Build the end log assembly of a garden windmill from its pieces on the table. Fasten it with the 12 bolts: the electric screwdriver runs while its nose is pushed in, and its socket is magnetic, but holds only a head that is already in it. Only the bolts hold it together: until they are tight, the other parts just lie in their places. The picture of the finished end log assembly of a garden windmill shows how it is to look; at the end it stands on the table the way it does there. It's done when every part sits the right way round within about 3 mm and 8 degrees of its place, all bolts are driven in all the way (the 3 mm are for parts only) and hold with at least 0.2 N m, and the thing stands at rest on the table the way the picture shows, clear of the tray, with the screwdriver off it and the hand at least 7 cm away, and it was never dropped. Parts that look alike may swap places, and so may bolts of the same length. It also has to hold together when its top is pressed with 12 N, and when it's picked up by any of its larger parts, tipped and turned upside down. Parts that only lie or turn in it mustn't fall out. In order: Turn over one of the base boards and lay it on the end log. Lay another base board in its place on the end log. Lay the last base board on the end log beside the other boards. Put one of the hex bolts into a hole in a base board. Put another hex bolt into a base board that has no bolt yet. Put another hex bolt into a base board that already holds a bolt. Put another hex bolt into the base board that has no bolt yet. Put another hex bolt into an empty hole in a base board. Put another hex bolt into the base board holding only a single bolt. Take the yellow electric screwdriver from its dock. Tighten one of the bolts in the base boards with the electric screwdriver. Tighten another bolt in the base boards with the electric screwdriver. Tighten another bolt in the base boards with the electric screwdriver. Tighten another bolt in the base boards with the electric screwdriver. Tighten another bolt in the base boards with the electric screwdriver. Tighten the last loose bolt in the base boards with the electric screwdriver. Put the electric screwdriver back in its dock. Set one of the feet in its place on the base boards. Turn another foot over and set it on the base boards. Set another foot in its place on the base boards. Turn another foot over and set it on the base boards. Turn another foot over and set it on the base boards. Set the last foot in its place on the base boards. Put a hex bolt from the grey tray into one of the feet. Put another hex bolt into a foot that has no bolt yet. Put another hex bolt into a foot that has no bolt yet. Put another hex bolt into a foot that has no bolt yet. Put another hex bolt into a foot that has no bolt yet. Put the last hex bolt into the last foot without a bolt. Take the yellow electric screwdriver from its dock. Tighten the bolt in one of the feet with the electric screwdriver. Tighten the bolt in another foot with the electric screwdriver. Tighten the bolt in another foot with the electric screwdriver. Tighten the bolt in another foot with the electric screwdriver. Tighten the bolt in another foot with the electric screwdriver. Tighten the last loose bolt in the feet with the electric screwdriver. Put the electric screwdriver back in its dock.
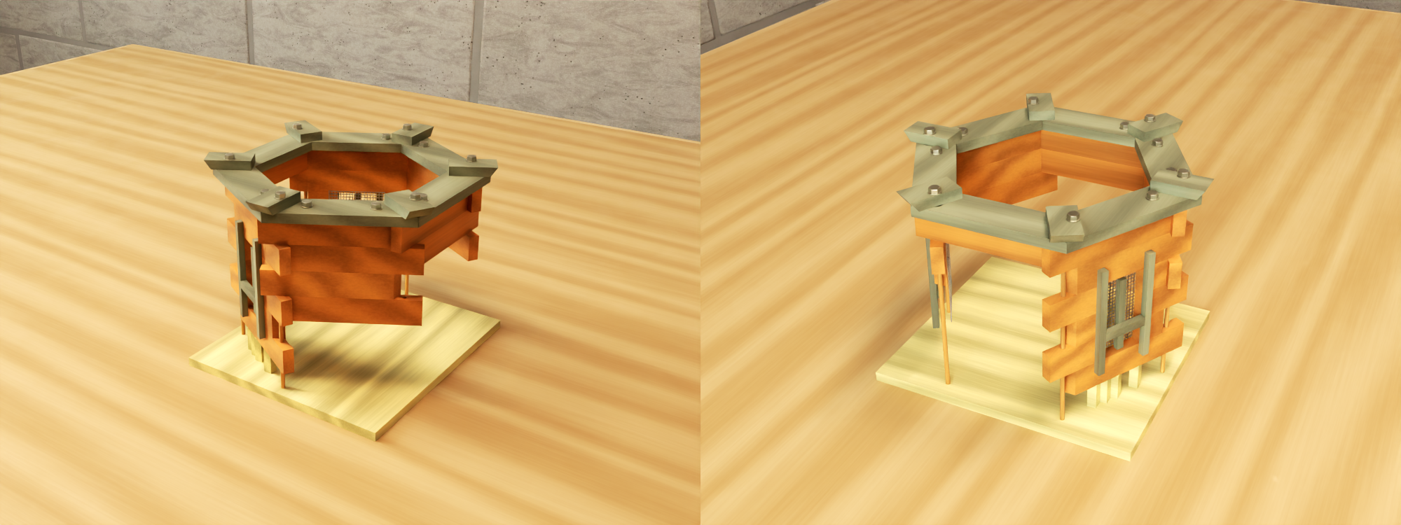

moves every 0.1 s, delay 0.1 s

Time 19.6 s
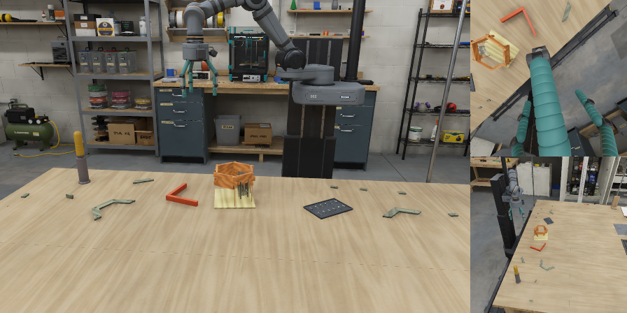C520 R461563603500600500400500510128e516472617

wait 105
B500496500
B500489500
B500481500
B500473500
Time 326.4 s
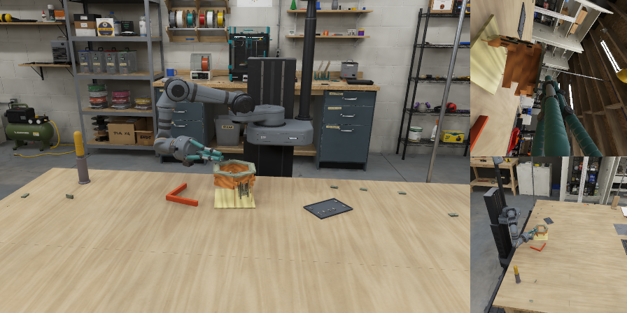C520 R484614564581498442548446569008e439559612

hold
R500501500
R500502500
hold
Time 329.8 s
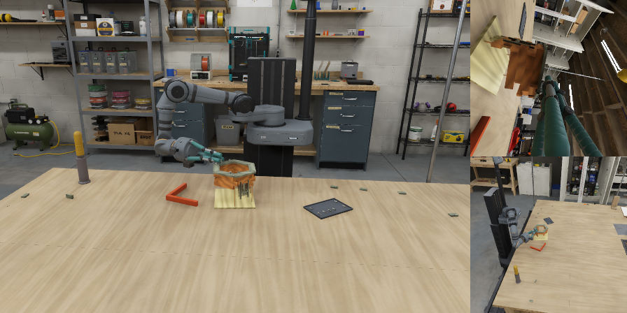C520 R484616564581499441549446568008e439560612

R500501500
hold
R500501500
R500501500
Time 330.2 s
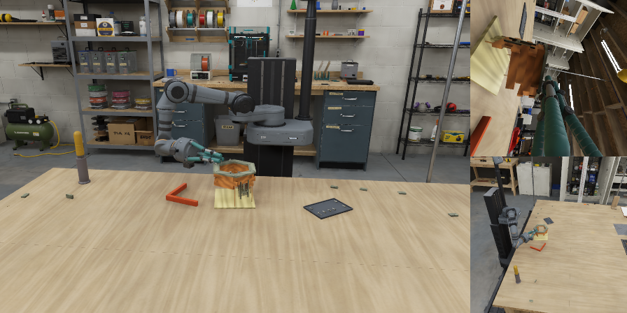C520 R484616564581499441549446568008e439560612

R500501500
R500501500
R500501500
R500501500
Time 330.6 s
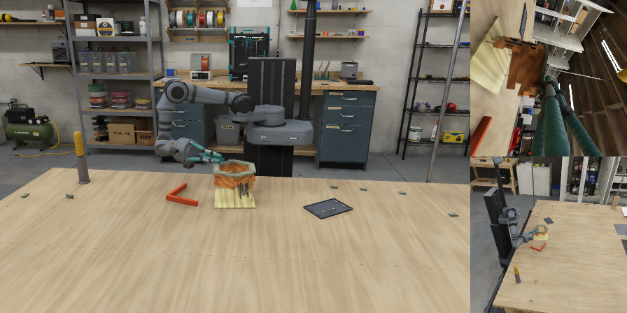C520 R484616564581498441549446568008e439561612

hold
hold
hold
hold
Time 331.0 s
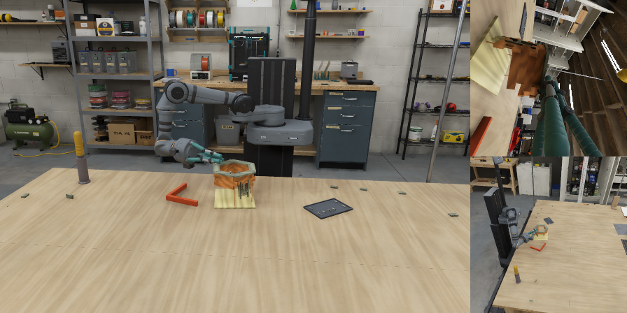C520 R484617564581498441549446569008e439561612

hold
hold
hold
hold
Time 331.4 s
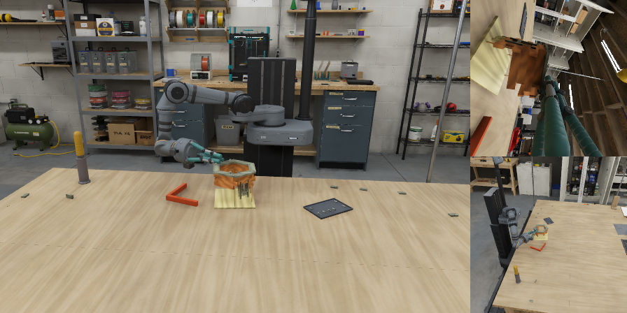C520 R484617564581498441549446569008e439561612

hold
hold
hold
hold
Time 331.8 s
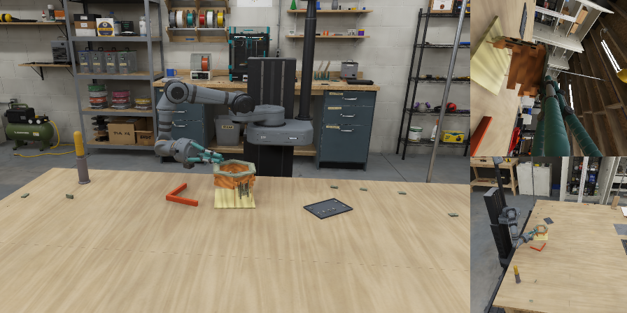C520 R484617564581498441549446569008e439561612

hold
hold
hold
hold
hold
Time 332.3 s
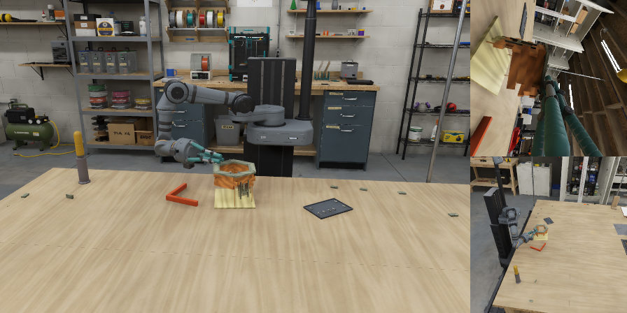C520 R484617564581498441549446569008e439561612

hold
hold
hold
hold
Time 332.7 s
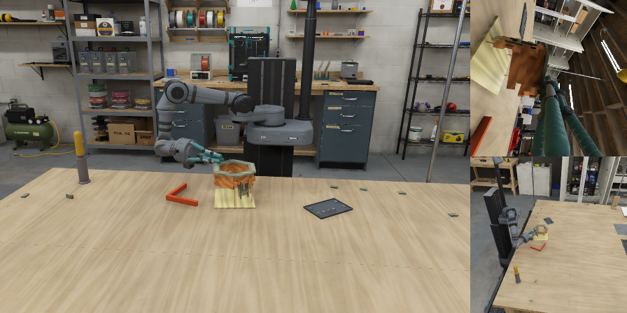C520 R484617564581498441549446569008e439561612

hold
hold
hold
hold
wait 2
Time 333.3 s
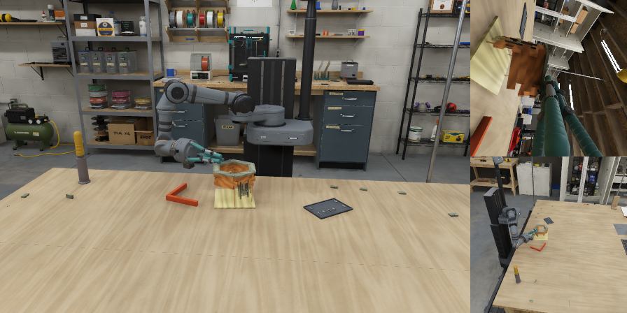C520 R484617564581498441549446569008e439561612

hold
hold
hold
hold
hold
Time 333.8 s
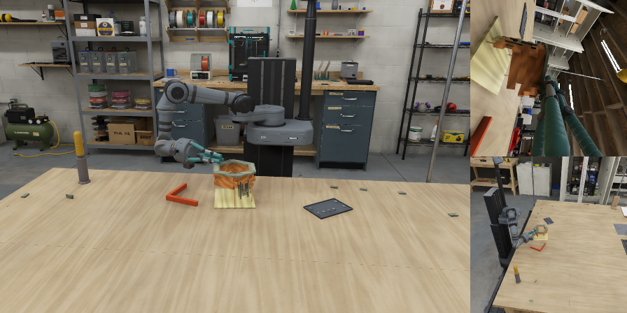C520 R484617564581498441549446569008e439561612

hold
hold
hold
R499501500
hold
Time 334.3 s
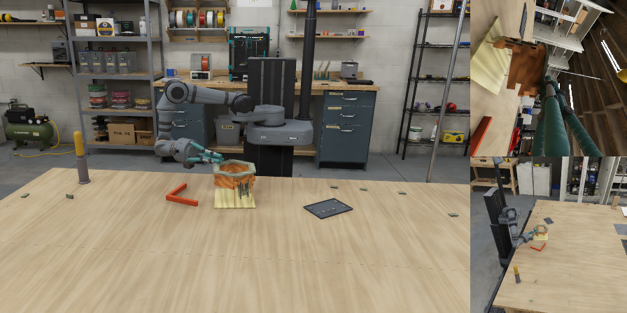C520 R484617564581498441549446569008e439561612

hold
hold
R499500500500500501515
R499500500500500501506
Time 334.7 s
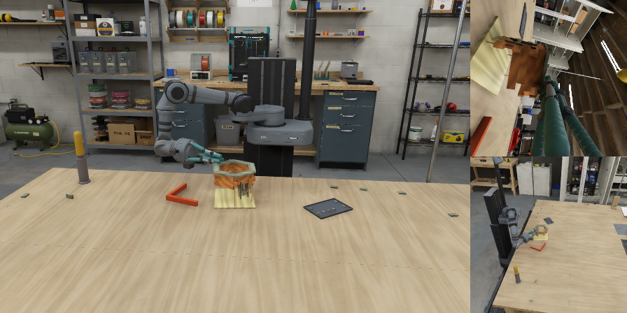C520 R484617564581498441549446569008e439561612

hold
hold
hold
hold
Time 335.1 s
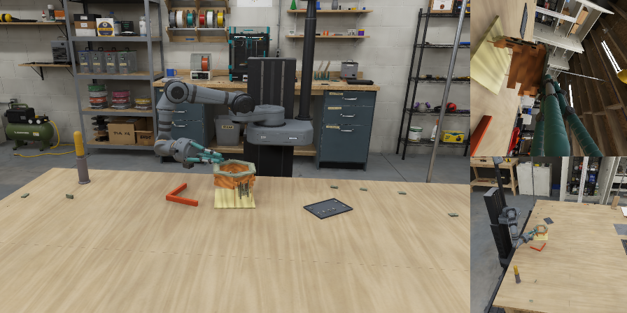C520 R484617564581499441549446569014e439561612

hold
R500499500
R500498500
R499496501
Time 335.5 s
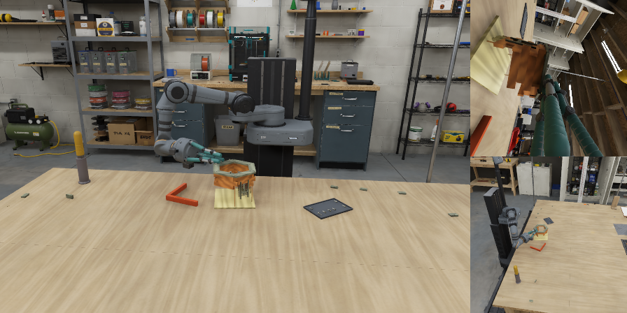C520 R484616564581499441549446569014e439560612

R497495502501500500500
R496492502502500502500
R497489502503500504500
R499486502505500507500
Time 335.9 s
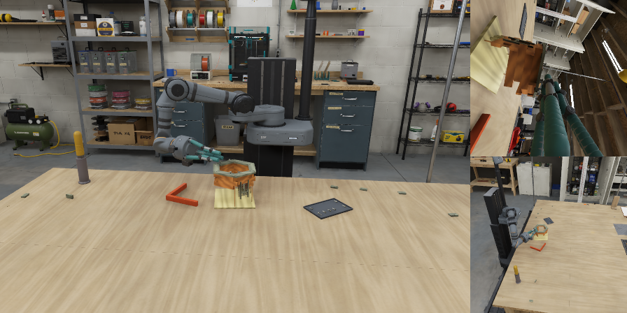C520 R483614564581501441550446568014e439557613

R499484502507500510500
R499483501509499513500
R499484501509499514500
R498491501508500512500
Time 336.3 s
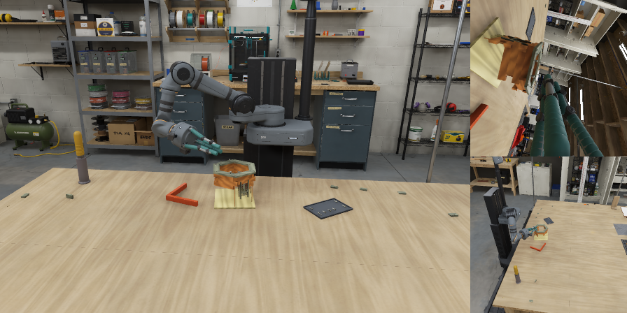C520 R482607565579519442558447562014e447540615

R496498503507500510500
R494501504508499511500
R493502505510499513500
R493502505511500515500
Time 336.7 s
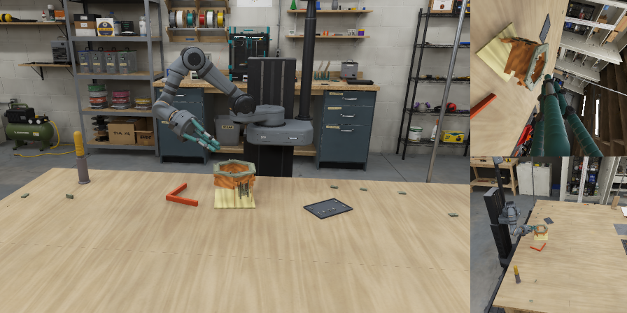C520 R480605566574540446567451555014e458527616

R492502506511500517500
R491502506512499517500
R491502506512500517500
R491502506512500517500
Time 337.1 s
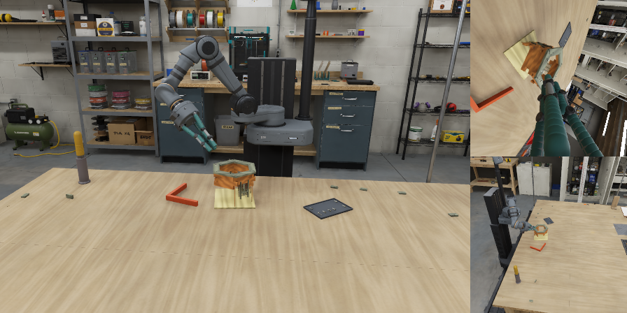C520 R477606569561565455578459548014e471517616

R491501506512500517500
R490502506512499517500
R490502506513499517500
R490501506513500517500
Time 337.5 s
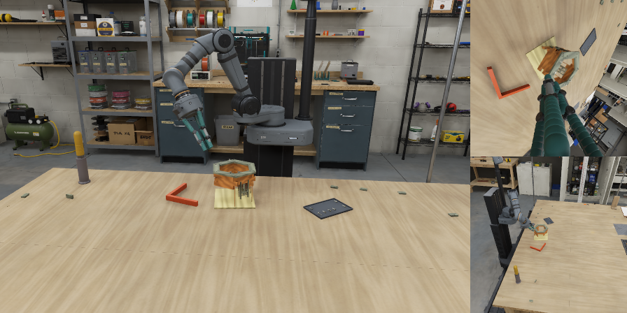C520 R473607572542585469587472541014e486511614

R490500506512500517500
R491501507511500517500
R491501507511500516500
R492500506510500513500
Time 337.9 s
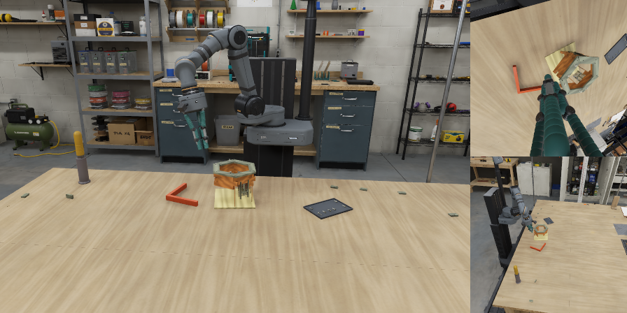C520 R468607574519597486592488537014e499508612

R493499504508500511500
R495500503506500509500
R498500503505499506500
R499500501
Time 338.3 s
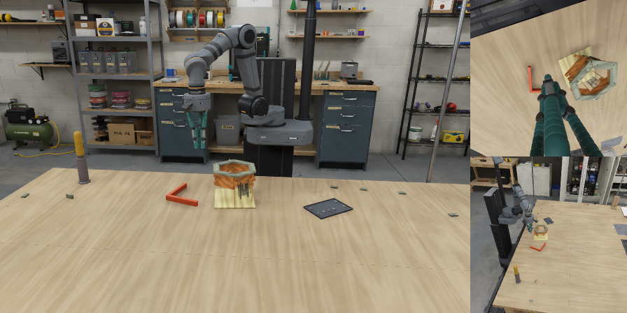C520 R465607576502600497593499536014e507507610

R499500500501500501500
hold
hold
hold
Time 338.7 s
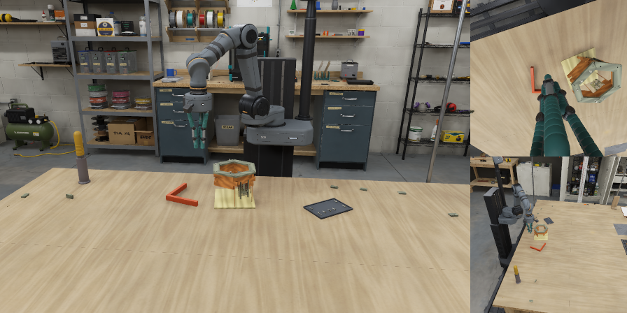C520 R465607577499600500593501537014e508507609

hold
B500503500
B500511500
B500521500
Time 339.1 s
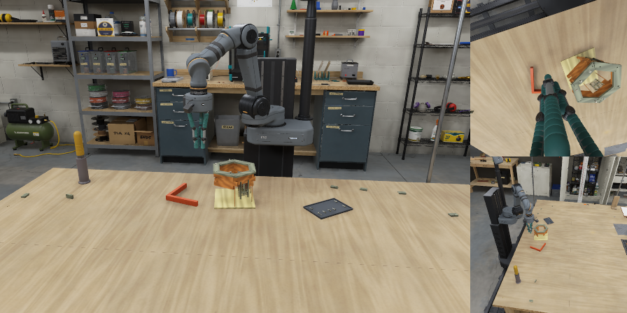C520 R466607577499600500593501537014e508507609

B500531501
B500541501
B500549501
B500555501
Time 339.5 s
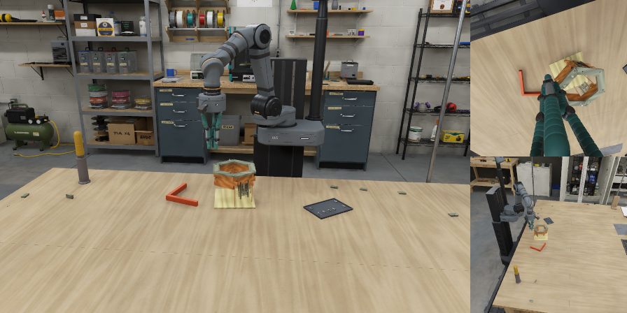C520 R481607575500600500593500537014e520507608

B500560501
B500564501
B500567501
B500568501
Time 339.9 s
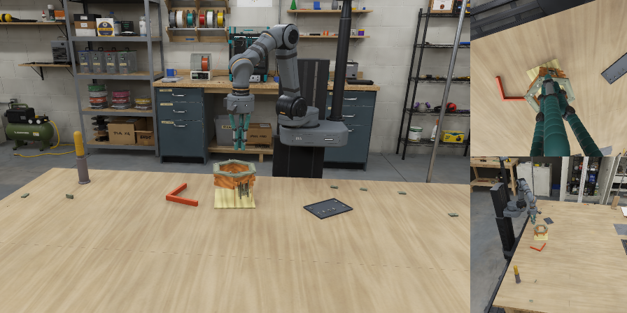C520 R508607572499600500593501537014e546507605

B500567501
B500565501
B500562501
B500557501
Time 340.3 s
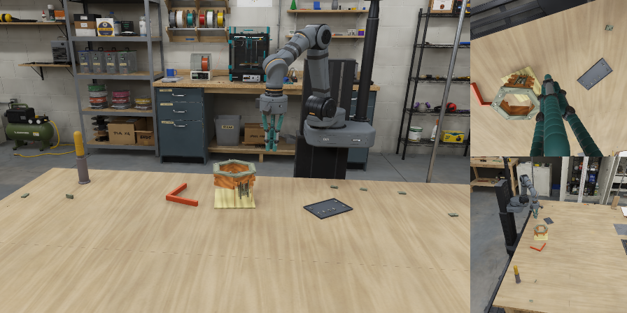C520 R537607569499600500593501537014e576507602

B500551501
B500544501
B500535501
B500526501
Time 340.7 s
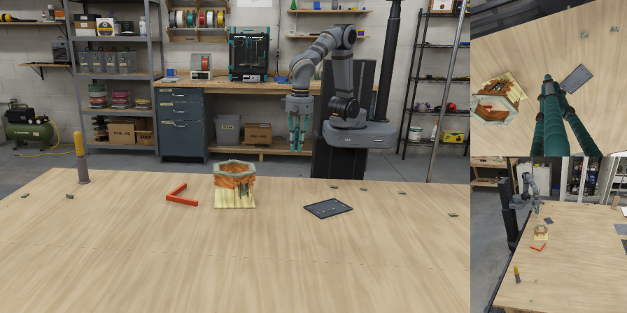C520 R559607567499600500593501538014e599507600

B500516500
hold
hold
hold
